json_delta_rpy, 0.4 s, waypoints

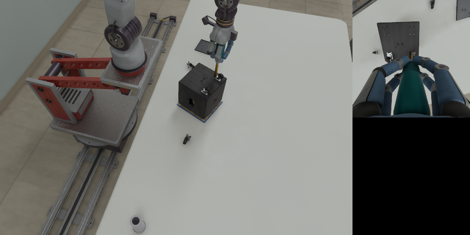R 728 -57 298, 1 0 -100, 39 92 0, 5, tips 19 -11 145, 18 11 145, -18 10 145, -18 -11 145. Base. Camera 773 -812 1001, -15 52 -84, 96 28 0

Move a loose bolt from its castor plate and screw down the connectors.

{"arm": {"position": {"x": 0.3, "y": -2.7, "z": 1.3}, "rotation": {"roll": -0.2, "pitch": 0.9, "yaw": -0.1}, "grip": 0.00, "thumb": {"thumb_x": -1.1, "thumb_y": 9.1, "thumb_z": -4.2}, "index": {"index_x": 0.0, "index_y": -14.9, "index_z": -7.2}, "middle": {"middle_x": 0.0, "middle_y": -13.1, "middle_z": -7.0}, "ring": {"ring_x": 0.0, "ring_y": 14.3, "ring_z": -7.0}}, "base": {"forward": -0.1, "left": -0.7, "turn_left": 0.0}}
